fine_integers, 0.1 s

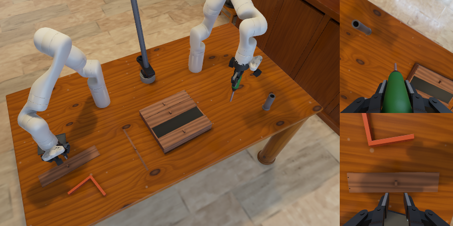R 384 -624 864, 0 0 -100, 13 -99 0, 30. L 480 290 1060, 0 1 -100, 50 -87 -1, 38. Camera 1078 -391 1966, -51 27 -82, 45 89 1
38405,-62360,86380,-31339,-2056,-52,3046,47999,29014,105972,-30266,-8123,-112,3762

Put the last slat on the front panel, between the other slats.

38377,-62281,85504,-31332,-2052,-48,2744,47997,29012,106079,-30259,-8129,-114,0
